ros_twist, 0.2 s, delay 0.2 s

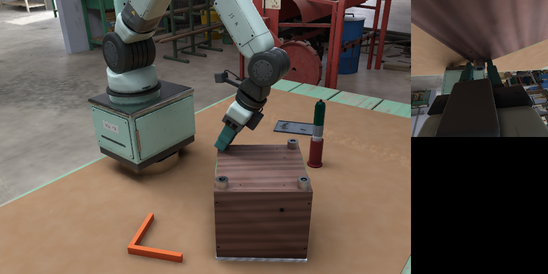R 363 -51 206, -46 -13 -88, 26 -97 0, 34. Camera 890 -694 634, -61 66 -45, 75 66 -4

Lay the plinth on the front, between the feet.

twist: {linear: {x: 0.003, y: -0.037, z: 0.090}, angular: {x: 0.02, y: -0.06, z: -0.04}}
gripper: {position: 0.034}
